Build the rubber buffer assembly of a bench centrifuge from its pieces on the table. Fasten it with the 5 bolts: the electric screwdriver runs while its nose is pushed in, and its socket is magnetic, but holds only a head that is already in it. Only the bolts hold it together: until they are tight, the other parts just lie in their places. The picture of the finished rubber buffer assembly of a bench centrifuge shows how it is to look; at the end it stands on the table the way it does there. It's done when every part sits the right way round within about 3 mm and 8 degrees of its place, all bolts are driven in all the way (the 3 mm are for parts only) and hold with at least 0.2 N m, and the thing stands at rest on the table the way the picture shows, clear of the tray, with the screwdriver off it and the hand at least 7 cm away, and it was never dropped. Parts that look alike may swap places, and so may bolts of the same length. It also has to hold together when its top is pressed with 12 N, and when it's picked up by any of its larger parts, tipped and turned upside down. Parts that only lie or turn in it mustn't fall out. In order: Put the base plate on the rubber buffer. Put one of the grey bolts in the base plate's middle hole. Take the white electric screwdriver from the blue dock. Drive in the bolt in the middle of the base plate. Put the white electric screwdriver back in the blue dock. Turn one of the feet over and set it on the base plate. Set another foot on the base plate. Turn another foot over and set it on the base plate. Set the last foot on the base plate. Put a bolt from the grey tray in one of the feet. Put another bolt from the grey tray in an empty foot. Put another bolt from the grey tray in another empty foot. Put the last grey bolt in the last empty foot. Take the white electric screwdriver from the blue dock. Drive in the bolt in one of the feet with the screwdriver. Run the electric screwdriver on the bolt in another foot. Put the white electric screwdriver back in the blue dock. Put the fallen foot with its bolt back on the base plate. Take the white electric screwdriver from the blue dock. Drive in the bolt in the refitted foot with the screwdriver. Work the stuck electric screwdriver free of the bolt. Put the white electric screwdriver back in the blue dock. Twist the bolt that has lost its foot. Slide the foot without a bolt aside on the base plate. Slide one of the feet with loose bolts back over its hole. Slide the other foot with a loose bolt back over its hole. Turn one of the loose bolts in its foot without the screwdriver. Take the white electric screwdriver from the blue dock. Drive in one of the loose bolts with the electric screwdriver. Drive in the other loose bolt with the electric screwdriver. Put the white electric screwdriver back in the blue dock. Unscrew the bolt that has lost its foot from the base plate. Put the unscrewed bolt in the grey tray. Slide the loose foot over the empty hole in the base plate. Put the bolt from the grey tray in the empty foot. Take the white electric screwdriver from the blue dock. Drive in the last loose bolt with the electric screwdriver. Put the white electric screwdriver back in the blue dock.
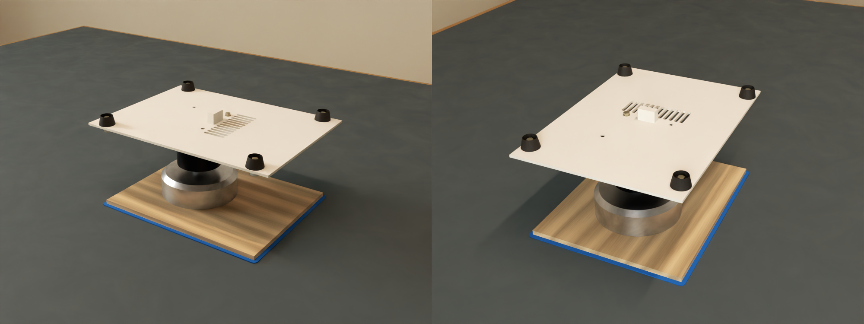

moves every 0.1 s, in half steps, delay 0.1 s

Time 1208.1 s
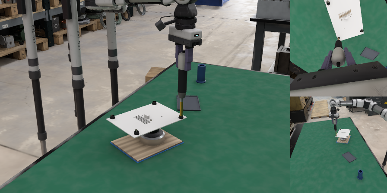C524 R527602532499600495445504584034e454553586

hold
hold
hold
hold
hold
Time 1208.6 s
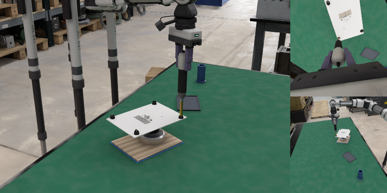C524 R527602532499600495445504584034e454553586

hold
hold
hold
hold
hold
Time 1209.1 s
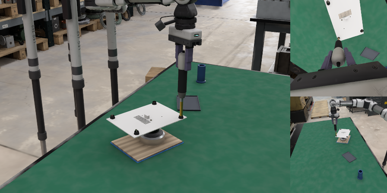C524 R527602532499600495445504584034e454553586

hold
hold
hold
hold
hold
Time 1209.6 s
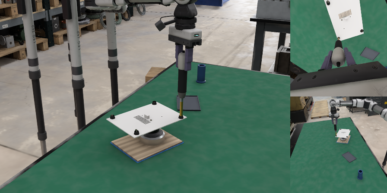C524 R527602532499600495445504584034e454553586

hold
hold
hold
hold
R500498500
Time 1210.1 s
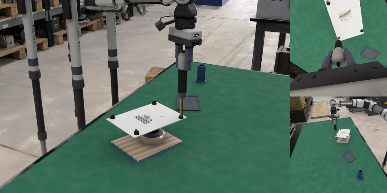C524 R527602532499600495445504584034e454553586

R502498501
R503496500
R503494500500500500500
R501492498
R500492497501500498500
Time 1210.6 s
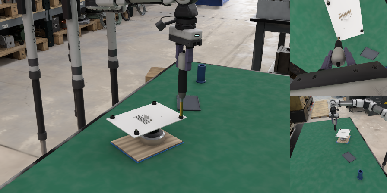C524 R527602532498600495445503584034e455552586

hold
R501490498
R503490500
R504490501
R503490502498500499500
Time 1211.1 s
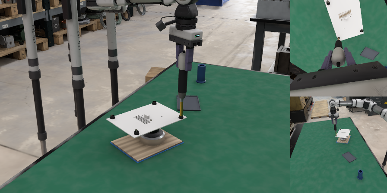C524 R527602531498600496445502584034e455553586

R504490505
R501490506
hold
R498490503500500497500
R499490502
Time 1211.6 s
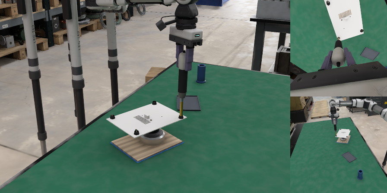C524 R527602532498600495445503584034e454552586

hold
R503490500
hold
hold
hold
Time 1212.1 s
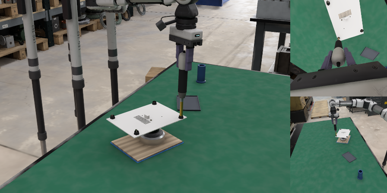C524 R527602532498600495446503584034e455552586

hold
hold
hold
hold
hold
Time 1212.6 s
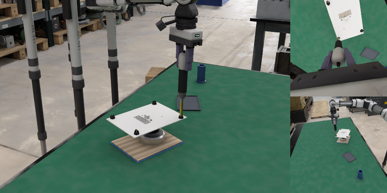C524 R527602532498600495446503584034e455552586

hold
hold
hold
hold
hold
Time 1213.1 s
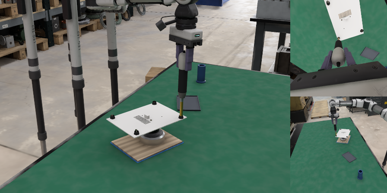C524 R527602532498600495446503584034e455552586

hold
hold
hold
hold
hold
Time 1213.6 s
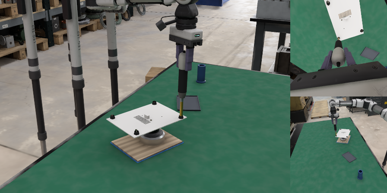C524 R527602532498600495446503584034e455552586

hold
hold
hold
hold
hold
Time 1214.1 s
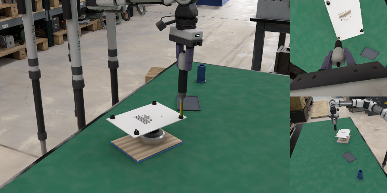C524 R528602532498600495446503584034e455552586

hold
hold
hold
hold
hold
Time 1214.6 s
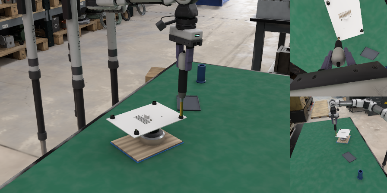C524 R527602532498600495446503584034e455552586

hold
hold
hold
hold
hold
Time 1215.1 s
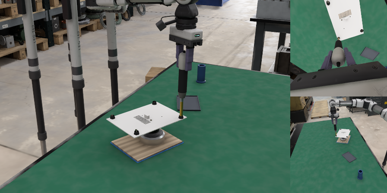C524 R528602532498600495445503584034e455552586

hold
hold
hold
hold
hold
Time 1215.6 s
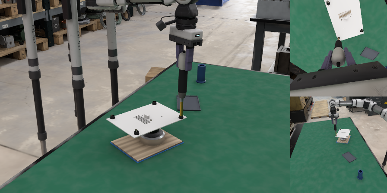C524 R528602532498600495445503584034e455552586

hold
hold
hold
hold
hold
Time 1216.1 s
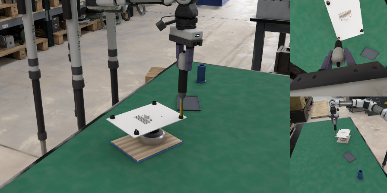C524 R528602532498600495446503584034e455552586

hold
hold
hold
hold
hold
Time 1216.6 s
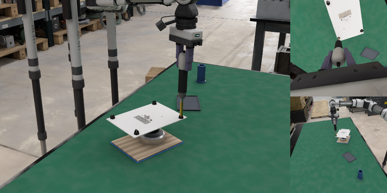C524 R528602532498600495446503584034e455552586

hold
hold
hold
hold
hold
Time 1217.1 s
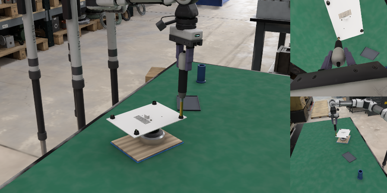C524 R528602532498600495446503584034e455552586

hold
hold
hold
hold
hold
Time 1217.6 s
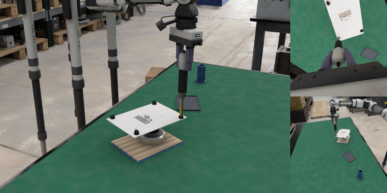C524 R528602532498600495446503584034e455552586

hold
hold
hold
hold
hold
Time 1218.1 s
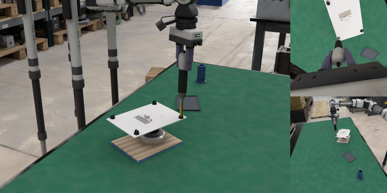C524 R527602532498600495445503584034e455552586

R500492500
R500494500
R502498501
R502502501
R500508500501500498500
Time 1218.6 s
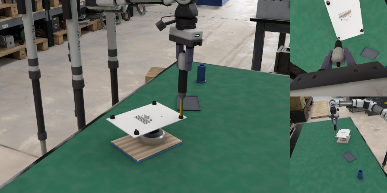C524 R528602532498600495446503584034e455552586

R498516496502500497500
R495522494502500497500
R492522491504500495500
R490520487505502494500
R490522487505502494500
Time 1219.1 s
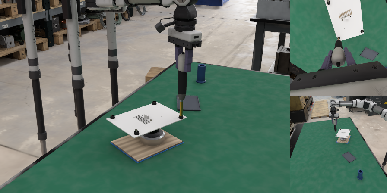C524 R527603531500600497444502583034e455554585

R488524486505504494500
R486526485505504494500
R485528484505504494500
R485528484503502492500
R483530482503502492500
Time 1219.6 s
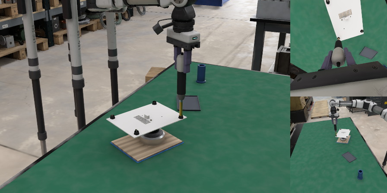C524 R526603530501600500445501583034e456554585

R483530482503502492500
R482532481
R482532481
R482532481502504494500
hold
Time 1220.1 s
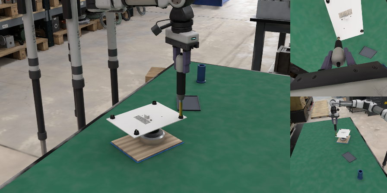C524 R526603529504600502444501583034e455555585

hold
hold
hold
hold
hold
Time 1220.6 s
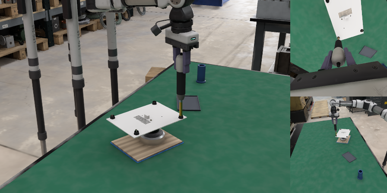C524 R526603529504600502445501583034e455555585

hold
hold
hold
hold
hold
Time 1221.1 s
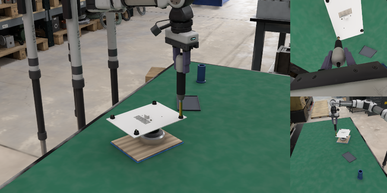C524 R526603529504600502445501583034e455555585

hold
R485530486498502499500
R487528490497502500500
R492528494496502502500
R495526496496502502500
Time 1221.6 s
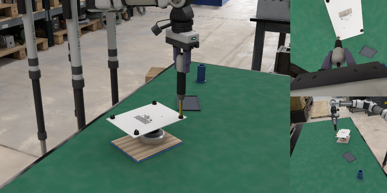C524 R526603530503600501445501583034e455555585

R497522498495502504500
R498520499495502504500
R499516502495502504500
R500512503495502504500
R502506504495502504500
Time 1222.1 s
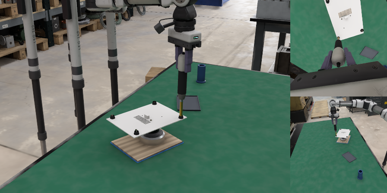C524 R527603531500600497445502584034e455554585

R500500503
R500500503496500502500
R500502500
R500502500
R498502499
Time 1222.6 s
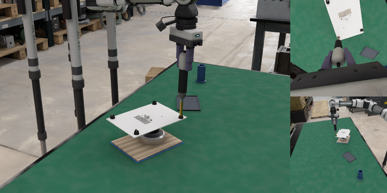C524 R528602532499600497446502584034e455553586

hold
hold
hold
hold
hold
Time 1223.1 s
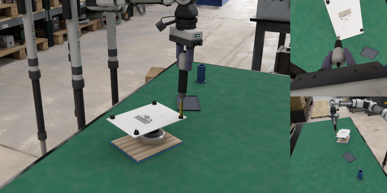C524 R528602532499600496446503584034e455553586

hold
hold
hold
hold
hold
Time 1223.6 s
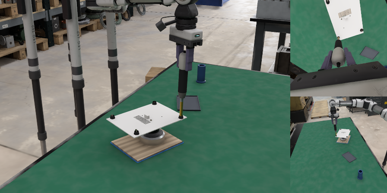C524 R528602532499600496446503584034e455553586

hold
hold
hold
hold
hold
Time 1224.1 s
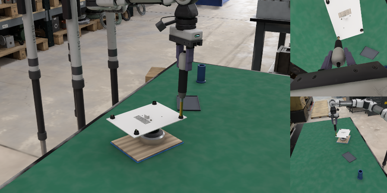C524 R528602532499600496446503584034e455553586

hold
hold
hold
hold
hold
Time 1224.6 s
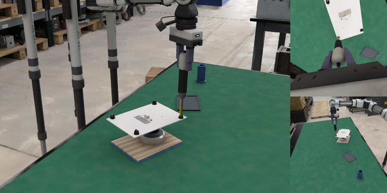C524 R528602532499600496446503584034e455553586

hold
R500502500
hold
hold
hold
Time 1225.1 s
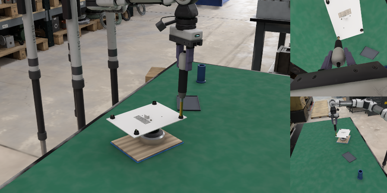C524 R528602532499600496446503584034e455553586

hold
hold
hold
hold
hold
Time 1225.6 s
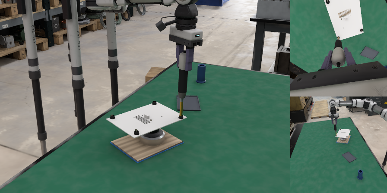C524 R528602532499600496446503584034e455553586

hold
hold
hold
hold
hold
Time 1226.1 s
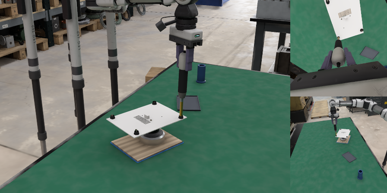C524 R528602532499600496446503584034e455553586

hold
hold
hold
hold
hold
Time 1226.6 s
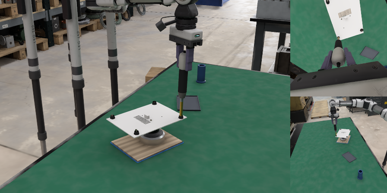C524 R528602532499600496446503584034e455553586

hold
hold
hold
hold
hold
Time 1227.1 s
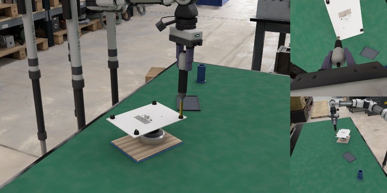C524 R528602532499600496446503584034e455553586

hold
hold
hold
hold
hold
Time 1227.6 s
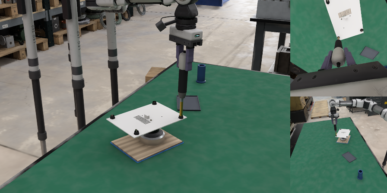C524 R528602532499600496446503584034e455553586

hold
hold
hold
hold
hold
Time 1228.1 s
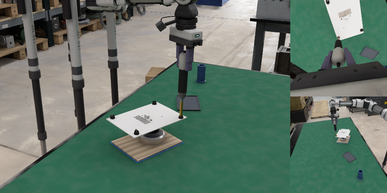C524 R528602532499600496446503584034e455553586

hold
R501502498
R502502497500500500500
R504500495503500500500
R504498498
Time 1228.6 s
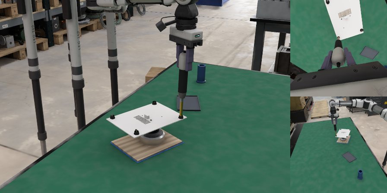C524 R528602531499600497446502584034e456553586

R503496500
R502494501
R502492501
hold
R500490500
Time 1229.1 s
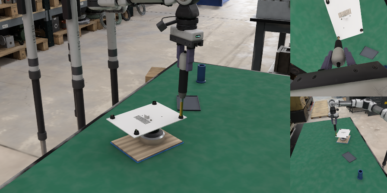C524 R528602531499600498446501584034e456553586

hold
hold
hold
hold
hold
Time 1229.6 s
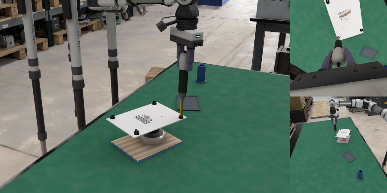C524 R528602531499600498446501584034e456553586

hold
hold
hold
hold
hold
